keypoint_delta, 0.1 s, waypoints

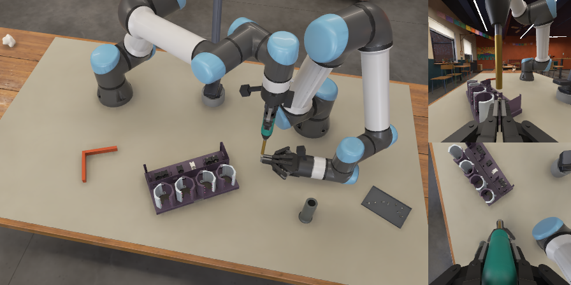R 169 902 742, -1 100 1, 27 0 96, 36. L 190 1119 740, -98 -1 19, 19 1 98, 3. Camera 2011, 0 81 59, 100 0 0

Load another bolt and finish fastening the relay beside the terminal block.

R500501500502500510498500492 L500499500501502504500502495
